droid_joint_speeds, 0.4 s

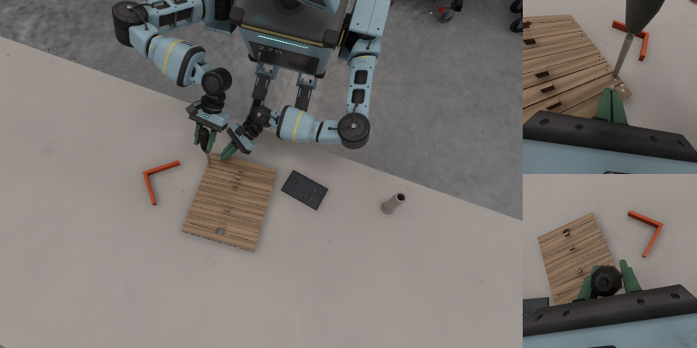R joints 137 35 -103 116 -114 82 -86, 553 -148 940, 54 -10 -83, -18 -98 0, 35. L joints 106 13 -105 108 13 -58 -98, 505 -108 793, 64 -52 -57, -64 -77 -1, 2. Torso joints 349. Base. Camera 1010 138 1811, -42 -8 -90, -28 96 5

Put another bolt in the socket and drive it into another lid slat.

[0.00, 0.00, 0.00, 0.00, 0.00, 0.00, 0.00, 1.00, 0.00, 0.00, 0.00, 0.00, 0.00, 0.00, 0.00, 1.00, 0.000, 0.000, 0.000, 0.000]
